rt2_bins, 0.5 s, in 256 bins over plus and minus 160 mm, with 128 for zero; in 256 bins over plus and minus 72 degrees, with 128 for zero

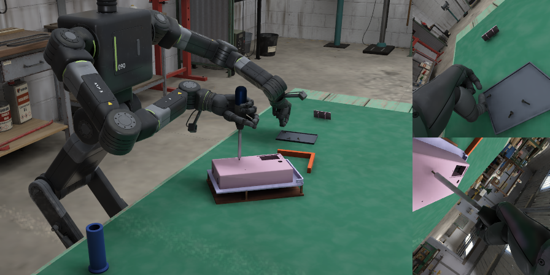R 525 -20 223, 86 -50 -12, 48 86 -16, 0, tips 16 47 122, 23 58 124, 6 53 124, -10 37 75, -22 36 73. L 440 493 36, -1 9 -100, 12 -99 -9, 2, tips 18 -35 106, 18 -60 108, 7 -43 74, -10 -40 66, -21 -39 59. Base. Camera 1086 -1271 719, -46 81 -37, 87 49 -1

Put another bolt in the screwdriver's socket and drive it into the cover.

0 128 128 127 128 128 128 254 128 128 128 128 128 128 128 128 128 128 128 128 128 128 128 128 128 128 128 128 128 249 128 128 128 128 128 128 128 128 128 128 128 128 128 128 128 128 128 128
